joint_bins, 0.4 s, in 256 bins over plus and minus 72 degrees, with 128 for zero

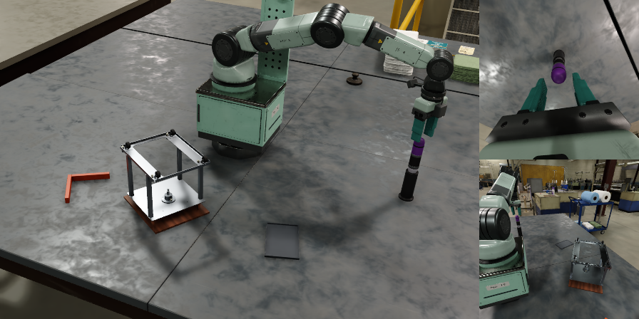R joints -75 62 26 49 -23 73 35, 60 620 236, 0 -1 -100, -87 50 0, 52. Camera 1627 648 1026, -79 -31 -53, -39 92 4

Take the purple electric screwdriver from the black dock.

130 134 130 134 123 118 132 140
